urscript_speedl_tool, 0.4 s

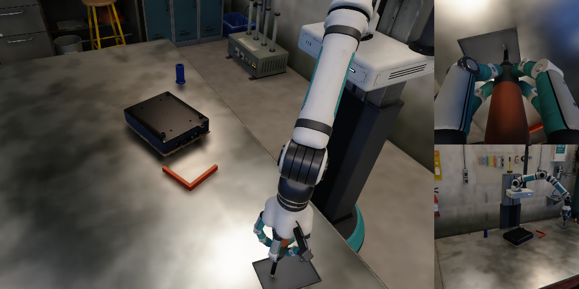R 155 630 398, -1 100 0, -68 0 73, 30, tips 0 -24 145, 22 -7 146, 13 18 146, -13 18 146, -22 -7 146. Base. Camera 773, 2 65 76, 100 -2 0

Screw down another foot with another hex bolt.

speedl(in_tool([0.007, -0.008, 0.013, 0.00, 0.00, 0.00]), a=5)
rq_move(230)
set_thumb([0.000, 0.000, 0.000])
set_index([0.000, 0.000, 0.000])
set_middle([0.000, 0.000, 0.000])
set_ring([0.000, 0.000, 0.000])
set_little([0.000, 0.000, 0.000])
set_base([0.000, 0.000, 0.000])
